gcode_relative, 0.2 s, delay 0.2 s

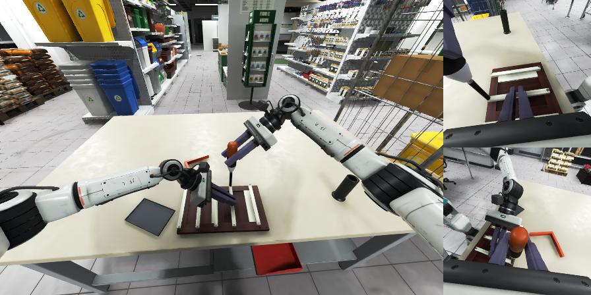R 545 -54 184, -14 75 -65, 98 18 0, 36. L 469 -67 38, -3 -74 -67, -100 3 0, 8. Base. Head -4 38. Camera 155 -6 536, 79 -6 -61, -7 -100 0

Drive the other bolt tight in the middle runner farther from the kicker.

T1 G91 G1 X0.0 Y0.0 Z0.0 A0.0 B0.0 C0.0 S25.7
T2 G91 G1 X0.0 Y0.0 Z0.0 A0.0 B0.0 C0.0 S9.0
